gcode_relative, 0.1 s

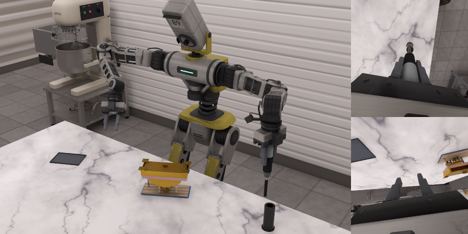R 440 -193 175, 58 33 -74, -50 87 0, 42. L 440 603 282, 0 0 -100, -97 26 0, 31. Base. Camera 1643 1178 1031, -71 -58 -41, -63 78 -2

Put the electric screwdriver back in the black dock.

T2 G91 G1 X-0.5 Y4.3 Z-2.1 A0.0 B0.0 C0.0 S20.7
